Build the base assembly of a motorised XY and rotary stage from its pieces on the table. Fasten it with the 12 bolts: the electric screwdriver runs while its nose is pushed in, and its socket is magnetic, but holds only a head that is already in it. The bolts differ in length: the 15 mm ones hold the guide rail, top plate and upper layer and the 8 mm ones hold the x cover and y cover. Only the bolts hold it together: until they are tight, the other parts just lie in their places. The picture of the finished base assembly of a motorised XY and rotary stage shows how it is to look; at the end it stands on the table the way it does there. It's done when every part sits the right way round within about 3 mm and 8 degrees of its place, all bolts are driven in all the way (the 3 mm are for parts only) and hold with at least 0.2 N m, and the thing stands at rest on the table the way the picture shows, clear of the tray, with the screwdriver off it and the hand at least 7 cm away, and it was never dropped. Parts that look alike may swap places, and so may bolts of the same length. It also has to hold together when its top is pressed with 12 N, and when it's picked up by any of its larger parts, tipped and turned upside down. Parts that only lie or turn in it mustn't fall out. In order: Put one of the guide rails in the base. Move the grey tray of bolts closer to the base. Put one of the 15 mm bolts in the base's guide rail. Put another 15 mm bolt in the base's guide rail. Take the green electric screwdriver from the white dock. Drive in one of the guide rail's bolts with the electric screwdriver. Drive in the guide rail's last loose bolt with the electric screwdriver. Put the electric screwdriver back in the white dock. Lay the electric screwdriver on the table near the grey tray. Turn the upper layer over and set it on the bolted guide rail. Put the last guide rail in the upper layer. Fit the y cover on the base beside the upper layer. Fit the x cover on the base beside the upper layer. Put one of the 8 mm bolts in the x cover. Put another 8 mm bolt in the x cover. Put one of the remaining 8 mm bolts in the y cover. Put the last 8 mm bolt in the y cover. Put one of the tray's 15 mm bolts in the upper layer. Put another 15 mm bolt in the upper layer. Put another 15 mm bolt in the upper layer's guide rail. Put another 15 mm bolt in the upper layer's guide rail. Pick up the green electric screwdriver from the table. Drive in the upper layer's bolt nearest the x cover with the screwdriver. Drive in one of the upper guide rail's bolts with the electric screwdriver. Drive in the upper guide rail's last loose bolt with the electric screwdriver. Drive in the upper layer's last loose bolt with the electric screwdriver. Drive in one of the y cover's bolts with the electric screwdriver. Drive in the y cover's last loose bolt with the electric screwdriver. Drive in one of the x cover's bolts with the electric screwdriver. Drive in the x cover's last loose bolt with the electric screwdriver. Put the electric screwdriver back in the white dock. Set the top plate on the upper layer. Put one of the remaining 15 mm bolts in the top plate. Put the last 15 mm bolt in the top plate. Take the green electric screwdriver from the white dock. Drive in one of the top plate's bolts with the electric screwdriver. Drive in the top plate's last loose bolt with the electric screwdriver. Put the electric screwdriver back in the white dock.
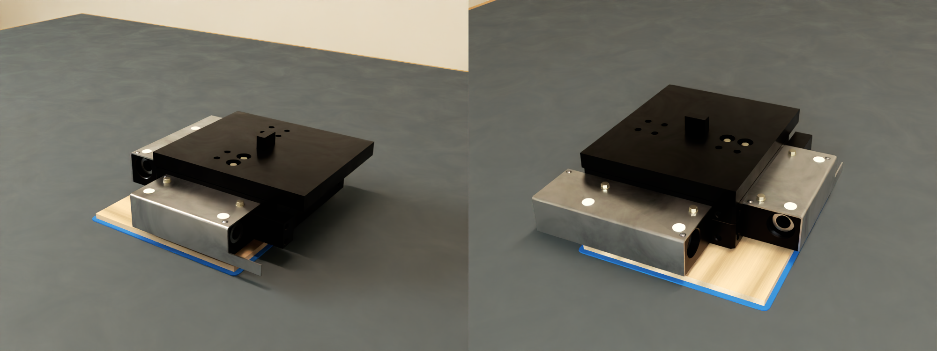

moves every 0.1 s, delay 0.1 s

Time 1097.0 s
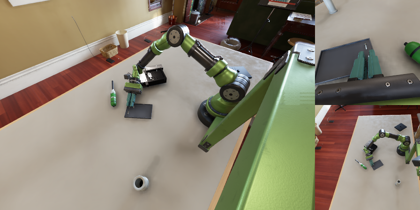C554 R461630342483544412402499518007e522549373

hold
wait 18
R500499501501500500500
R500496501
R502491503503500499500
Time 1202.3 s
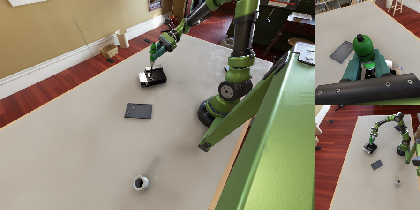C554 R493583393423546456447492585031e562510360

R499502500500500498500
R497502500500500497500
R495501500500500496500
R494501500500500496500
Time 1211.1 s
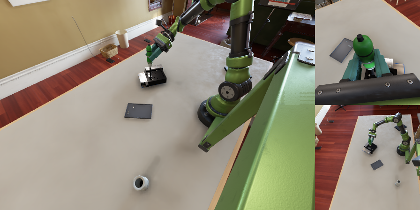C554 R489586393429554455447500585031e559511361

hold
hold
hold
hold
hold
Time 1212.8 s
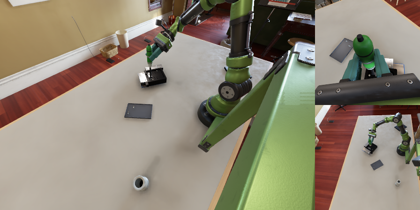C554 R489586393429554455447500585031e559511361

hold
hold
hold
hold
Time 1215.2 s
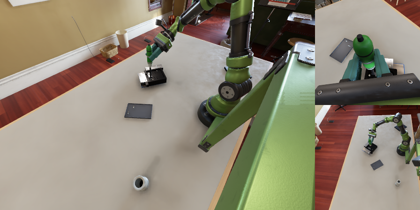C554 R489586393429554455447500585031e559511361

R500494499
R501490499
R502487498
R503488495
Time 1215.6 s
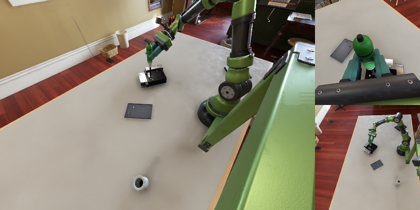C554 R489583393429555456447499585031e560510359

R503490494
R503493494
R502496496
hold
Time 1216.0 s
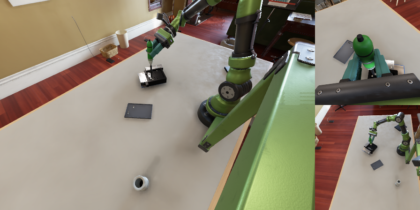C554 R490579390429555456447499585031e562509356

hold
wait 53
R501500500
R502502500
R503506500
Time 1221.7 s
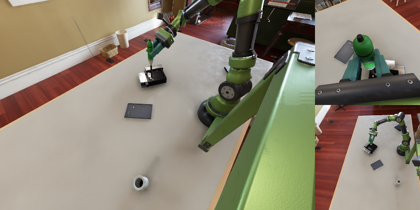C554 R490579390429555456447499585031e562508356

R504509500
R504509500
R502507500
R501504500
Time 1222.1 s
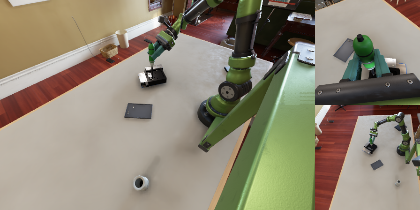C554 R492582390429555456447499585031e562509357

R500502500
hold
hold
hold
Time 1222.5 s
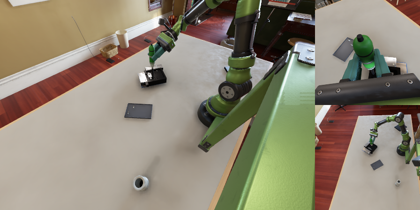C554 R492584390429555456447499585031e562509357

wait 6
R500500500
R500501500
R500502500
hold
R501501500
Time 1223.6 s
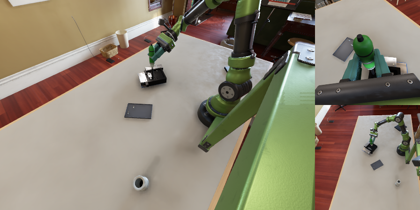C554 R492584390429555456447499585031e561509357

R500501500
R500501500
hold
hold
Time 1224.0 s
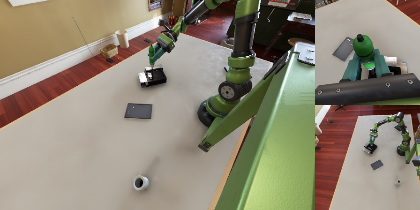C554 R492585390429555456447499585031e561509358

hold
hold
R500501500
R500503500
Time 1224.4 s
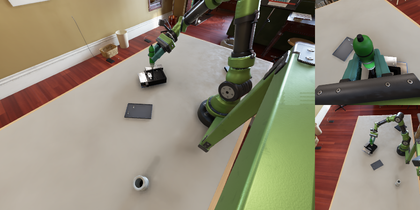C554 R492585390429555456447499585031e561509358

R500505500
R500505500
hold
hold
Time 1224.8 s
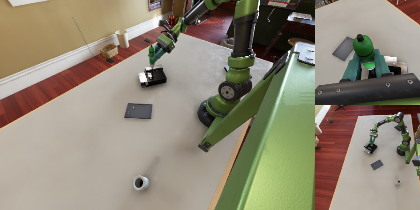C554 R492585390429555456447499585031e561510358

R500504499
hold
R500504500
hold
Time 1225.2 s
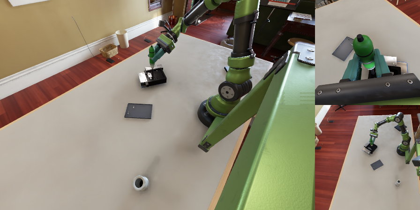C554 R492586390429555456447499585031e561510358

hold
hold
R500504500
hold
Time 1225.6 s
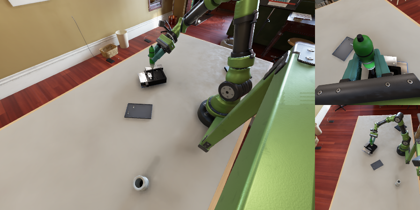C554 R492586390429554456447499585031e561510358

R500504500
R500504500
hold
R500504500
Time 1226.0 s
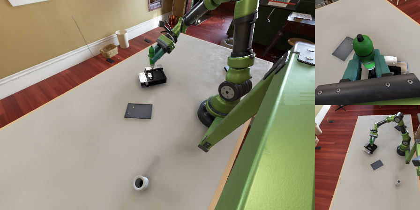C554 R492586390429554456447499585031e561510359

hold
R500504500
R500505500
hold
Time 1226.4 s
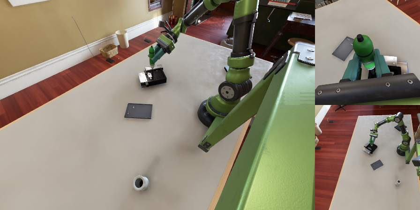C554 R492586390429554456447499585031e561510359

hold
hold
hold
R500505500
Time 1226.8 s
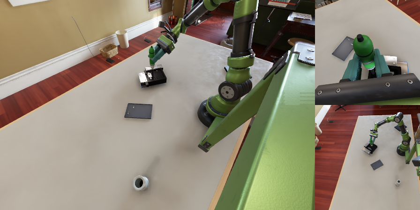C554 R492587390429554456447500585031e561510359

hold
hold
hold
hold
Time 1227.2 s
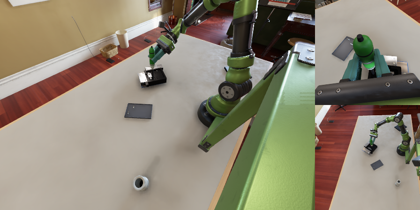C554 R492587390429554456447500585031e561510359

hold
R500505500
hold
hold
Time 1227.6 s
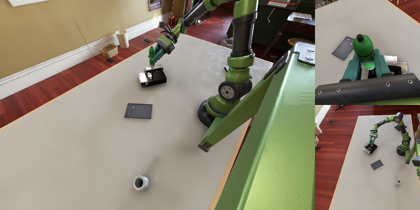C554 R492587390429554456447500585031e561510359

hold
hold
hold
hold
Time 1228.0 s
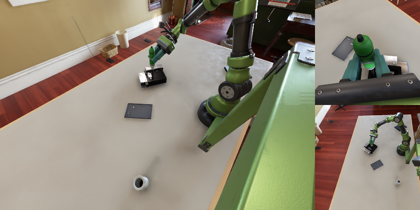C554 R492587390429554456447500585031e561510359

hold
hold
R500504500
hold
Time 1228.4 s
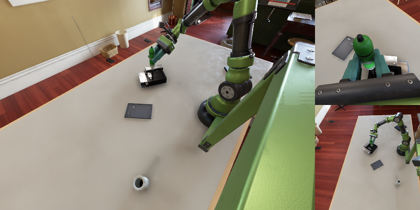C554 R492587390429554455446500584031e560510359

hold
hold
hold
hold
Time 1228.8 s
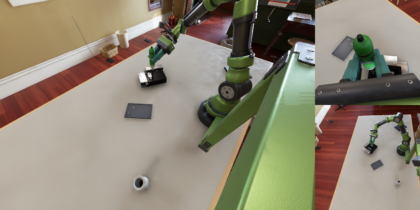C554 R492587390429554456447500585031e560510359

hold
hold
hold
hold
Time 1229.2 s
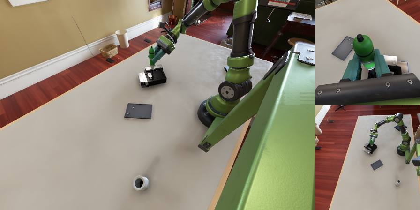C554 R492587390429554456447500585031e561510359

hold
hold
hold
hold
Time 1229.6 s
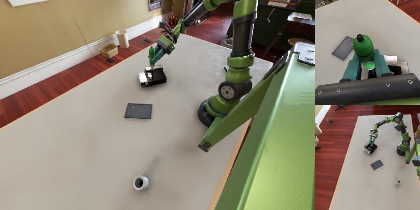C554 R492587390429554456447500585031e561510359

hold
hold
hold
hold
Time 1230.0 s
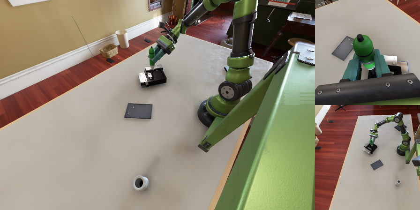C554 R492587390429554456447500585031e561510359

hold
hold
hold
hold
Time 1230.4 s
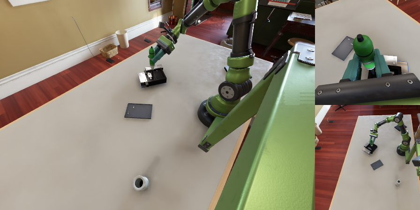C554 R492587390429554456447500585031e561510359

hold
hold
hold
hold
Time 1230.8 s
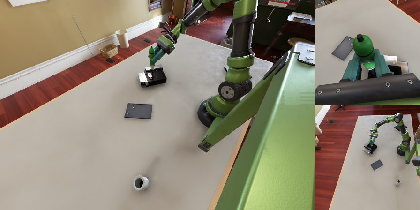C554 R492587390429554456447500585031e561510359

hold
hold
hold
hold
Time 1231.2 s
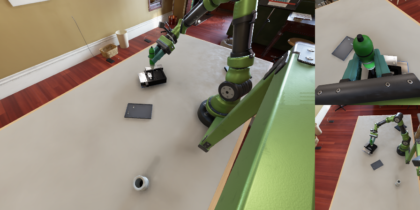C554 R492587390429554456447500585031e561510359

hold
hold
hold
hold
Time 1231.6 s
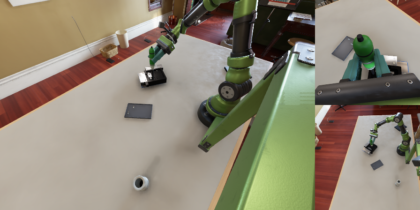C554 R492587390429554456447500585031e561510359

hold
hold
hold
hold
hold
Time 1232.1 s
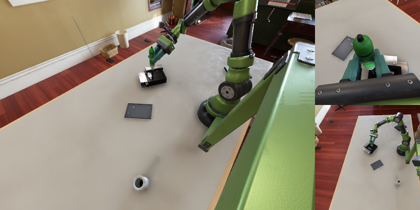C554 R492587390429554456447500585031e561510359

hold
hold
hold
hold
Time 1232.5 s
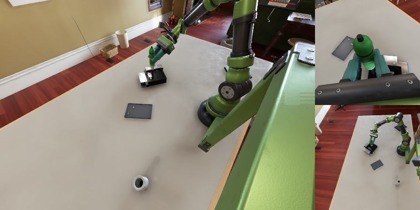C554 R492587390429554456447500585031e561510359

hold
hold
hold
hold
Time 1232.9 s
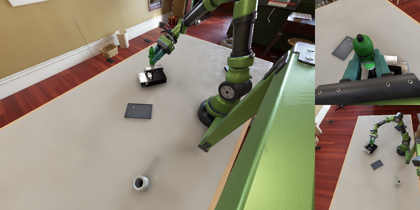C554 R492587390429554456447500585031e561510359

hold
hold
hold
hold
